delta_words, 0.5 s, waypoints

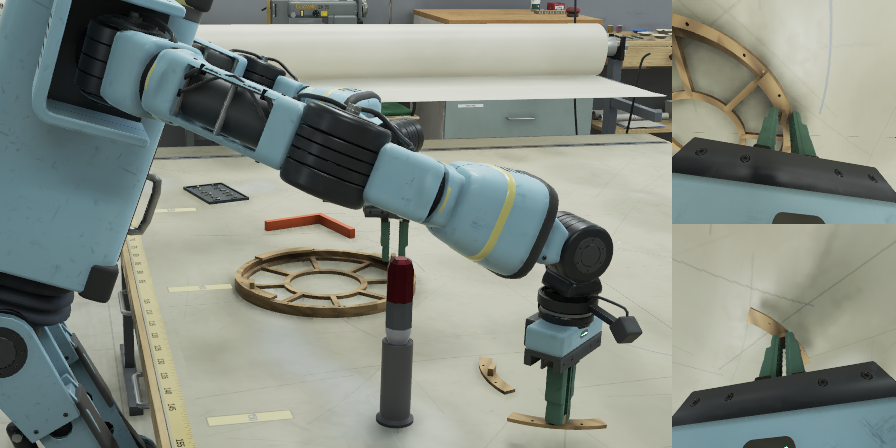R 280 573 1190, 0 100 0, -61 0 -79, 7. L 116 586 1841, 0 100 -1, 100 0 5, 18. Base. Camera 620, 1 28 96, 100 -2 0

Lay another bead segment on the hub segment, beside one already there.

R left 24 up 44 away 97 cw 1 close 7 L left 15 up 49 away 25 open 14 B500500500
